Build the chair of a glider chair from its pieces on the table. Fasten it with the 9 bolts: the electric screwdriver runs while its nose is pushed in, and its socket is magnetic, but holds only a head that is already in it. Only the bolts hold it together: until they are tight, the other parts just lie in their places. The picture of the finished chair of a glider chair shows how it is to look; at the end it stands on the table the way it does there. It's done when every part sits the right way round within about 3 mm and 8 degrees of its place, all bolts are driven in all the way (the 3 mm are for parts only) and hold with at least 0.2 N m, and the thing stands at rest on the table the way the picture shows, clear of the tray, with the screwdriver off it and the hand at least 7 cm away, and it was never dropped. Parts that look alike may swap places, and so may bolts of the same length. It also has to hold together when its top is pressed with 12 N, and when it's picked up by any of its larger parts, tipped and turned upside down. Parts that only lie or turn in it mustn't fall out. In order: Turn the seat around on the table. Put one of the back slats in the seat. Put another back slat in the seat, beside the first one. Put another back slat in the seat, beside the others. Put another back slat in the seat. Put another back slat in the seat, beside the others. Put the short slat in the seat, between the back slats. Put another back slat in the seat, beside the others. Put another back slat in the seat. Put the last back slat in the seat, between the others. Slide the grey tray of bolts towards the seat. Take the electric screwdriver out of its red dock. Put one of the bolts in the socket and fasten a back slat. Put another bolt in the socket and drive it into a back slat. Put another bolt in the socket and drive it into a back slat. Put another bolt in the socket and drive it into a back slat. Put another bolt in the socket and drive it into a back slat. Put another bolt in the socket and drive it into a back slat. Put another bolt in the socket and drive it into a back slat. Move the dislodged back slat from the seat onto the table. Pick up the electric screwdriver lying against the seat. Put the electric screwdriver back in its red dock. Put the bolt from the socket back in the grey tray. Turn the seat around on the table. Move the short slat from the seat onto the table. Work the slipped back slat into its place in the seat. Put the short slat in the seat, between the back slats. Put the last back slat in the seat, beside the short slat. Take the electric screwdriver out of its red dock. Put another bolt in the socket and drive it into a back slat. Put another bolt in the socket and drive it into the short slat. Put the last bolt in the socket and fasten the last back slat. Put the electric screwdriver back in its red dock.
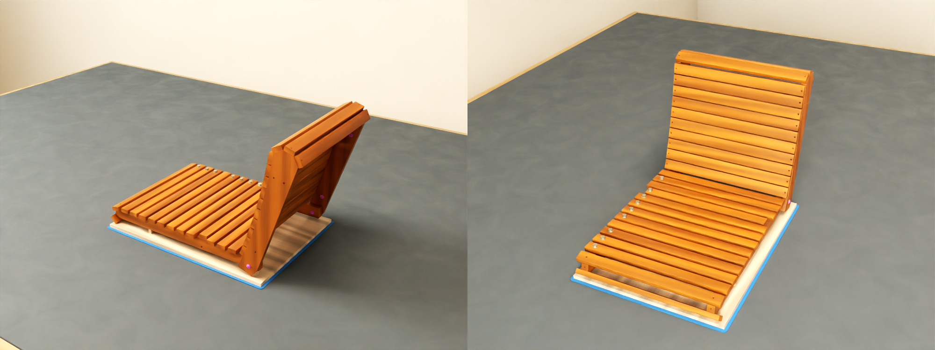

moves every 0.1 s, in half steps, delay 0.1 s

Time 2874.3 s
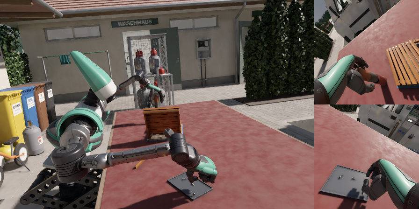C513 R529610415488595529593500538000t518536607i518558608m506543574r490540566l478539559e430574398 L496582620499600500402499478055t515488624i520419625m504418625r487418621l473417609e403568651

L500458500
L500442500
L500432500
L500426500
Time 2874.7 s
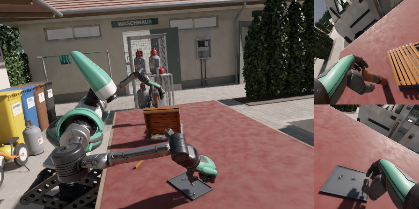C513 R529610415488595529593500538000t518536607i518558608m506543574r490540566l478539559e430574398 L496574620499600500402499478055t515488624i520419625m504418625r487418621l473417609e406567651

L499428502
L497442501
L498470499
hold
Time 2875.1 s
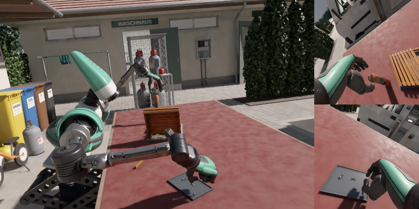C513 R529610415488595529593500538000t518536607i518558608m506543574r490540566l478539559e430574398 L496561620499600499402499478055t515488624i520419625m504418625r487418621l473417609e413563649

hold
hold
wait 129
L499498490500506500500
L497498472502516501500
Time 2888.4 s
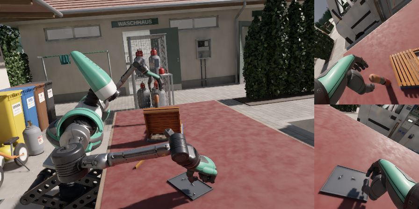C513 R529610415488595529593500538000t518536607i518558608m506543574r490540566l478539559e430574398 L496560620499600500402499478055t515488624i520419625m504418625r487418621l473417609e413562649

L496498447503530502500
L497498428504540505500l499499500e519488493
L496496411504552505500t500505500i501494500m500494500r500494500l499494500
L494496396506560506500t500508500i501491500m500491500r500491500l500491499
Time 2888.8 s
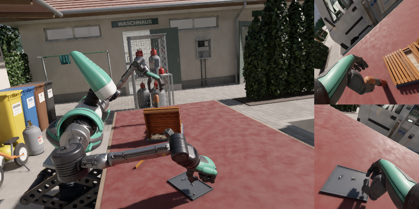C513 R529610415488595529593500538000t518536607i518558608m506543574r490540566l478539559e430574398 L495560611498600502400498496055t515488624i520419625m504418625r487418621l473417609e416561648

L492498387506566506500l500493499
L493498383505566508500e556482472
Re500504500 L492496385505566508500t500502500
L492494385505568508500e566478462
